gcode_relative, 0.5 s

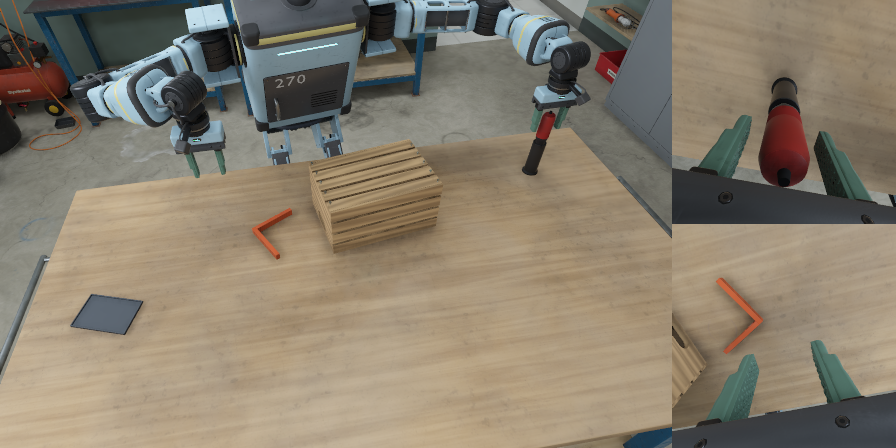R 429 -330 266, -1 0 -100, -15 -99 0, 52. L 444 631 172, 0 0 -100, -16 -99 0, 62. Base. Camera 1310 -250 931, -66 17 -73, 30 95 -4

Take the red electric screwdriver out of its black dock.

T2 G91 G1 X-0.2 Y0.0 Z0.1 A0.0 B0.0 C0.0 S21.8
